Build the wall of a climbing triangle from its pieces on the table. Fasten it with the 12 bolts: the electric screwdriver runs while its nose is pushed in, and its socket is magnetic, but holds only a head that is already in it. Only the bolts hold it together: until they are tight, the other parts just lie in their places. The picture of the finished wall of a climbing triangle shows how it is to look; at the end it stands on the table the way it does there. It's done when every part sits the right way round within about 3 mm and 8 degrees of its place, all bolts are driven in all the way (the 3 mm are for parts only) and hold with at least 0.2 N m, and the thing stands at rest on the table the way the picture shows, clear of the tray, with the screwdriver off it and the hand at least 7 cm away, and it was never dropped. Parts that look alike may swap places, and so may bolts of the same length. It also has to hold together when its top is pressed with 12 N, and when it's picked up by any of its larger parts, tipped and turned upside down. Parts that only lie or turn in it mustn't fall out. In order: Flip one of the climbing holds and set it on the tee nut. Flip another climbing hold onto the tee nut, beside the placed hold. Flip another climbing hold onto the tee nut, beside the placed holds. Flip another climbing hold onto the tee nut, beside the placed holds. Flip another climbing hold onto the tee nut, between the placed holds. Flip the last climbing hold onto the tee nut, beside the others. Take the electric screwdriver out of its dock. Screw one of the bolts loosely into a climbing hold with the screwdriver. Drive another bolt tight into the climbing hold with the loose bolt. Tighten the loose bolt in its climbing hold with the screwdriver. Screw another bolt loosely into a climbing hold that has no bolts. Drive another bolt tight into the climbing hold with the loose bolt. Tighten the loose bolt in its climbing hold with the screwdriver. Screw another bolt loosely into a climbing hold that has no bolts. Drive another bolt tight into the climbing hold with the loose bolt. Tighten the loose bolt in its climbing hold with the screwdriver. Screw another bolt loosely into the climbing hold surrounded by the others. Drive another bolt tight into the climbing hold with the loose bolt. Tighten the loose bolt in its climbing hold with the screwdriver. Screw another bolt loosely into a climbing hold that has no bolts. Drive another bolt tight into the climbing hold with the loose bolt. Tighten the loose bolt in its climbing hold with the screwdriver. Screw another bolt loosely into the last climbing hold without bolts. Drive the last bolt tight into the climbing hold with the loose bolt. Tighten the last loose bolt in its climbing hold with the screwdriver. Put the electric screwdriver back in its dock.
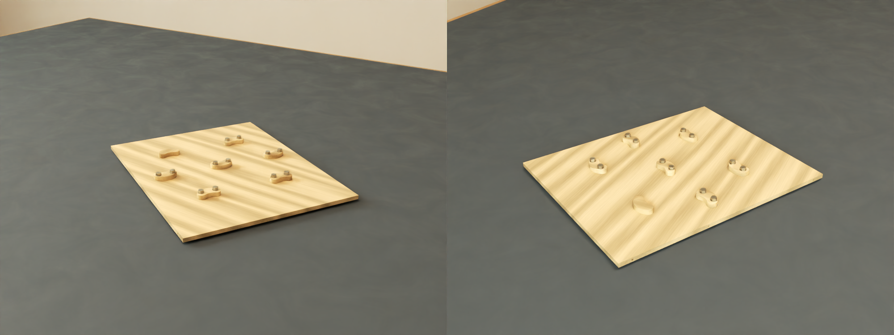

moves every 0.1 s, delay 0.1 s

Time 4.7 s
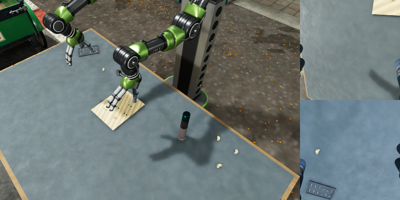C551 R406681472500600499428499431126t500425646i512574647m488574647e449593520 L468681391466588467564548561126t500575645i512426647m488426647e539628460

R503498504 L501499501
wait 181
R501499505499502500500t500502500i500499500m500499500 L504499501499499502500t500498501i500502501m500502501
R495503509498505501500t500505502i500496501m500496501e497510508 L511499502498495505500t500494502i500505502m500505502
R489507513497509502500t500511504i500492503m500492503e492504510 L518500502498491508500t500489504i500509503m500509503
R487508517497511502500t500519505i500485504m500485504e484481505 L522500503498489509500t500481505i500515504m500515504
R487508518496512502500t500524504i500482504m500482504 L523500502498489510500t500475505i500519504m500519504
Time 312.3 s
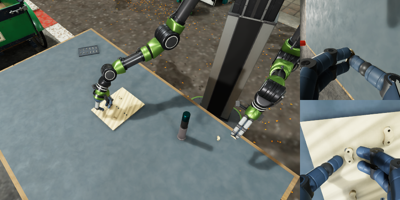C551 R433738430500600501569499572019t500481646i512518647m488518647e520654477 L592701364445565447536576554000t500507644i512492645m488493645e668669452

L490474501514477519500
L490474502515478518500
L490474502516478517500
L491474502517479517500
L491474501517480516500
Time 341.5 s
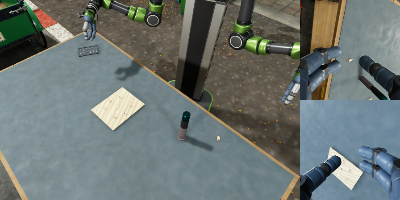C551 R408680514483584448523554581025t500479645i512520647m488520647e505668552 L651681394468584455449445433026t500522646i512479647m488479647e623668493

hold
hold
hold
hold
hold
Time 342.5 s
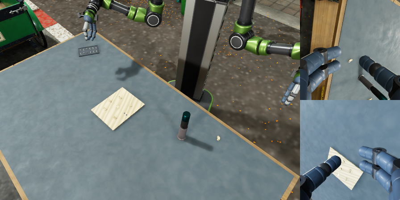C551 R408680514483584449523554581025t500479645i512520647m488520647e504668551 L651681393468584455449445433026t500522646i512479647m488479647e623668493

hold
hold
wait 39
L500500501500501499500
L497502500498503494500
L493504499497506487500
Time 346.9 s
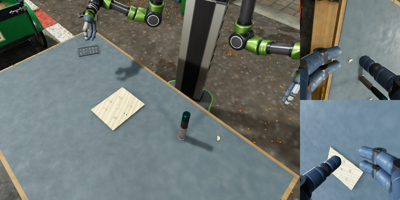C551 R408680514483584448523554581025t500479645i512520647m488520647e504668551 L651681393469584456449446434026t500522646i512479647m488479647e623668493

L487507498495510479500
L482509498493515471500
L479512498491519466500
L477514498491522463500
L476515498491524462500
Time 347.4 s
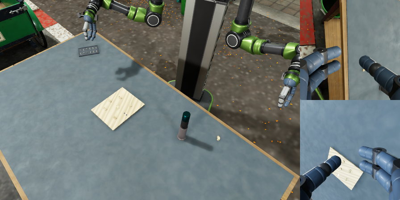C551 R408680514483584449523554581025t500479645i512520647m488520647e504668551 L645685392489587452423462448026t500522646i512479647m488479647e619669496

L476516498491526462500
L476516497492528463500
L477516497492530464500
L477516496493531465500
L476516497493532465500
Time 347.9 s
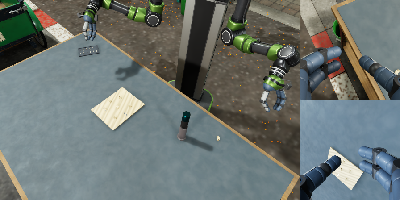C551 R408680514483584449523554581025t500479645i512520647m488520647e504668551 L637691391513580441401503483026t500522646i512479647m488479647e614669503

L476517497494533466500
L477517497494533467500
L478517496495534468500
L478517496496535468500
L478516496497536469500
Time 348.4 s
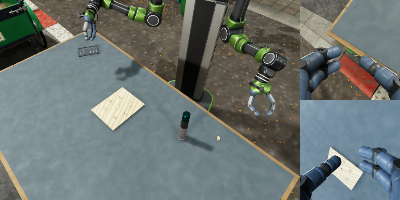C551 R408680514483584448523554581025t500479645i512520647m488520647e504668551 L628697389517567428414547523026t500522646i512479647m488479647e613669508

L479516496497537470500
L478517497498537470500
L478517497499537471500
L478517497500538471500
L479516496500538472500
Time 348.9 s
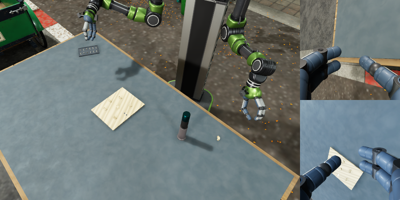C551 R408680514483584448523554581025t500479645i512520647m488520647e504668551 L619704387505559420459575553026t500522646i512479647m488479647e614669508

L479516495501539473500
L479516495502539473500
L479516495504539473500
L479516495505539473500
L478516495506539474500
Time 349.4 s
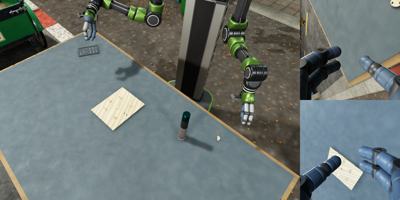C551 R408680514483584448523554581025t500479645i512520647m488520647e504668551 L609710385486562423519578560026t500522646i512479647m488479647e615669504

L478516495506539475500
L479515495508539475500
L479515494509539475500
L479514494511539475500
L478513494512539475500
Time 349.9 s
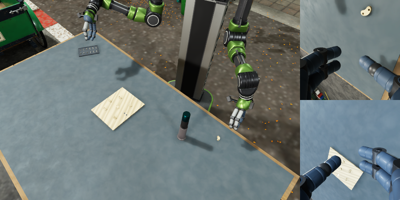C551 R408680514483584448523554581025t500479645i512520647m488520647e504668551 L601717383473576441571557542026t500522646i512479647m488479647e614669495

L478512493514538475500
L479512493515538475500
L479512493517537475500
L479512493519536476500
L480511494520533477500
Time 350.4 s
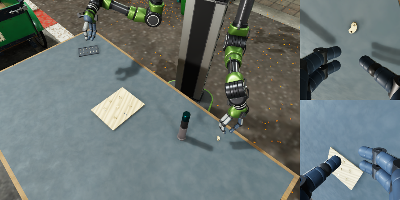C551 R408680514483584449523554581025t500479645i512520647m488520647e504668551 L592723381479593471597523505026t500522646i512479647m488479647e610667482

L482509495519529479500
L486507497517523482500
L490505498513517487500
L494502499508510492500
hold
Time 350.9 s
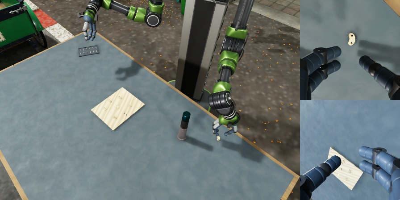C551 R408681514483584449523554581025t500479645i512520647m488520647e504668551 L587727380498600498597501474026t500522645i512479647m488479647e602662467

hold
L501500501
hold
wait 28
L501502501t500499500i500501500m500501500
L502509503500498500500
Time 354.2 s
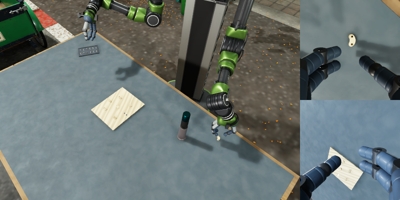C551 R408680514483584448523554581025t500479645i512520647m488520647e504668551 L586727380500600500596500472026t500522646i512479647m488479647e601661465

L504518506500496500500t500498499m500502499
L505528507500494500500t500495499i500504499m500505499
L505533508500494500500t500493498i500506498m500506498
L503532506t500493498i500506498m500506498
L502525504t500502501i500500501m500499501
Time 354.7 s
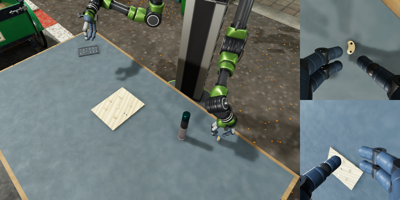C551 R408680514483584448523554581025t500479645i512520647m488520647e504668551 L587734382501600500597499476018t500518644i512482646m488483646e601660465

L501517502t500504502
L501510501
Lm500498500
Li500499500
hold
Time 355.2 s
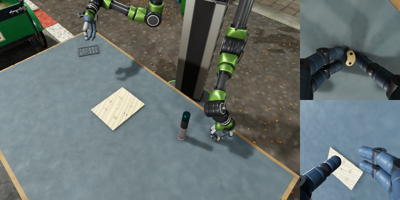C551 R408680514483584448523554581025t500479645i512520647m488520647e504668551 L588741383501600500598499478019t500519646i512483647m488483647e600660463

hold
hold
hold
hold
hold
hold
hold
L501501500
hold
L501501500
L501501501
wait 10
Lt500495500i500505500m500504500
hold
Lt500494500i500505500m500504500
Lt500494500i500505500m500505500
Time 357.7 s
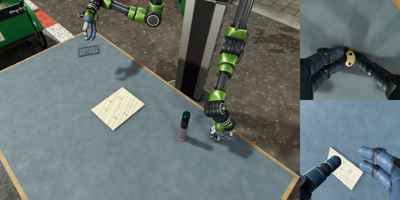C551 R408680514483584448523554581025t500479645i512520647m488520647e504668551 L588742383501600500598499478015t500517646i512484647m488484646e600660463

Lt500494500i500505500
L500501501t500493499i500505500m500505500
L500501501t500495499i500503500m500505500
L500500501t500496498i500502499m500501499
Lt500494497i500505498m500503498
